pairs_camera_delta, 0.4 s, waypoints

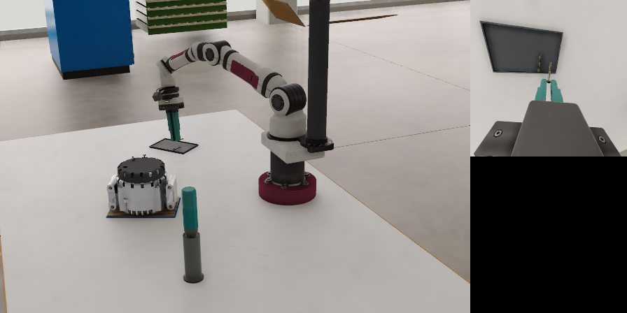R -205 -66 2228, 12 98 16, 85 -2 -52, 8. Camera 1561, -2 -93 -36

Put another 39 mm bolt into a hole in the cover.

position x=-74 y=-5 z=-126 rotation rx=-21.1 ry=-9.7 rz=+8.3 grip=-8
